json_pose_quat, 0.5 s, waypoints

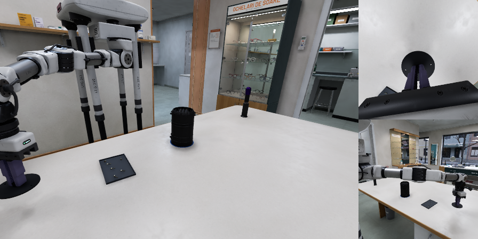R 730 -490 88, 0 0 -100, -68 -73 0, 7. Base. Camera 1240 -413 377, -71 62 -34, 65 76 3
{"arm": {"position": [0.730, -0.490, 0.088], "rotation": [0.001, -0.930, 0.368, 0.000], "gripper": 0.007}, "base": [0.000, 0.000, 0.000]}

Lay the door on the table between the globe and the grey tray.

{"arm": {"position": [0.730, -0.490, 0.089], "rotation": [0.000, -0.930, 0.368, -0.001], "gripper": 0.005}, "base": [0.000, 0.056, 0.000]}
